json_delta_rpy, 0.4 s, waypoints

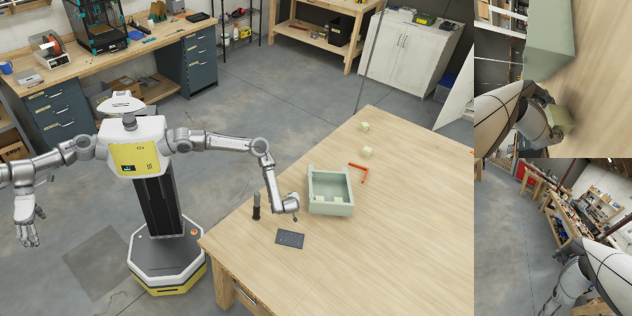R 576 -276 521, 0 0 -100, 100 0 0, 104, tips 9 -10 133, 25 112 135, 7 113 135, -11 113 131. L 145 786 35, -54 -37 -76, 57 -82 0, 42, tips 14 -22 134, 25 -80 135, 7 -81 135, -11 -44 62. Base. Camera 1381 402 1554, -73 6 -68, 9 100 -1

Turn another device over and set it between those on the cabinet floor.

{"right": {"position": {"x": 0.0, "y": -0.1, "z": 0.0}}, "left": {"position": {"x": -0.1, "y": 0.6, "z": 6.1}, "rotation": {"roll": 0.0, "pitch": 0.1, "yaw": -0.3}, "grip": 0.26, "thumb": {"thumb_x": 3.0, "thumb_y": -41.0, "thumb_z": -15.0}, "index": {"index_x": -2.0, "index_y": 21.9, "index_z": -5.3}, "middle": {"middle_x": -1.4, "middle_y": 20.9, "middle_z": -7.2}, "ring": {"ring_x": 0.0, "ring_y": -2.3, "ring_z": -1.7}}, "base": {"forward": 0.0, "left": -0.1, "turn_left": 0.0}}
